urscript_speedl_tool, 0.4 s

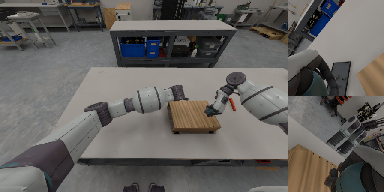R 412 575 340, -38 91 16, -41 -1 -91, 0, tips 47 77 128, 30 53 81, 7 50 80. L 126 636 475, -32 95 -6, 11 -3 -99, 0, tips 25 -50 132, 28 -67 135, 9 -54 85. Base. Head 0 50. Camera 707, 0 77 64, 100 0 0

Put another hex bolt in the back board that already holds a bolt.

speedl(in_tool([0.000, 0.000, 0.000, 0.00, 0.00, 0.00]), a=5) # right
rq_move(255) # right
set_thumb([0.000, 0.000, 0.000]) # right
set_index([0.000, 0.000, 0.000]) # right
set_middle([0.000, 0.000, 0.000]) # right
speedl(in_tool([0.006, 0.121, -0.044, 0.19, -0.10, 0.67]), a=5) # left
rq_move(254) # left
set_thumb([0.000, 0.000, 0.000]) # left
set_index([0.000, 0.000, 0.000]) # left
set_middle([0.000, 0.000, 0.000]) # left
set_base([0.000, 0.000, 0.000])
set_head([0.00, 0.00])
